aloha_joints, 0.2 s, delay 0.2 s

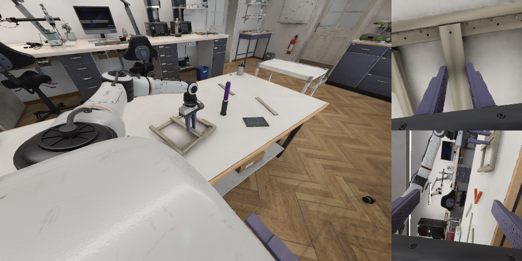R joints 76 47 -128 129 63 29 -103, 250 61 939, 0 100 0, 0 0 -100, 128. L joints 76 75 -91 73 91 -74 99, 434 568 796, 0 0 -100, -98 -21 0, 33. Torso joints 336. Base. Head 55 42. Camera 118 69 1311, 43 61 -67, 82 -57 0
[1.321, 1.312, -1.594, 1.271, 1.590, -1.299, 1.735, 0.26, 1.323, 0.812, -2.235, 2.250, 1.093, 0.500, -1.799, 1.00, 0.336, 0.000, 0.000, 0.000, 0.961, 0.733]

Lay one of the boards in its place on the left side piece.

[1.319, 1.310, -1.594, 1.269, 1.590, -1.297, 1.735, 0.37, 1.323, 0.812, -2.234, 2.249, 1.094, 0.500, -1.799, 1.00, 0.336, 0.000, 0.000, 0.000, 0.960, 0.733]
